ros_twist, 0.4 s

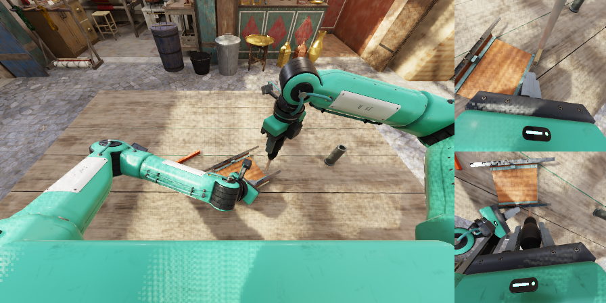R 444 -148 263, 1 0 -100, 59 -81 1, 38. L 410 -101 77, 50 -51 -70, -71 -70 0, 0. Base. Head 0 52. Camera 130 -1 640, 61 0 -79, 0 -100 0

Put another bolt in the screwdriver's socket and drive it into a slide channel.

right_twist: {linear: {x: 0.001, y: 0.001, z: 0.010}, angular: {x: 0.00, y: 0.00, z: 0.00}}
right_gripper: {position: 0.028}
left_twist: {linear: {x: -0.005, y: 0.184, z: 0.053}, angular: {x: -0.27, y: 0.51, z: 0.57}}
left_gripper: {position: 0.000}
cmd_vel: {linear: {x: 0.000, y: 0.000}, angular: {z: 0.000}}
head: {pan: 0.00, tilt: 0.00}
